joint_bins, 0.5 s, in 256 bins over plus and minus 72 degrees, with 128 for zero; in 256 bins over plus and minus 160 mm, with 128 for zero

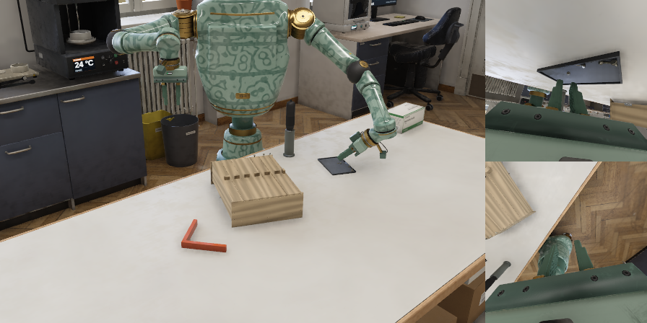R joints 87 50 -76 103 128 -122 -85, 472 -251 292, 0 0 -100, 0 -100 0, 32. L joints 46 48 -61 45 148 -113 82, 382 382 37, -36 -64 -68, 87 -49 0, 14. Torso joints 370. Base. Camera 2195 -17 834, -91 1 -41, 1 100 0

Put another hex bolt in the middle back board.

128 128 128 128 128 128 128 74 128 123 128 118 126 128 123 33 128 128 128 128
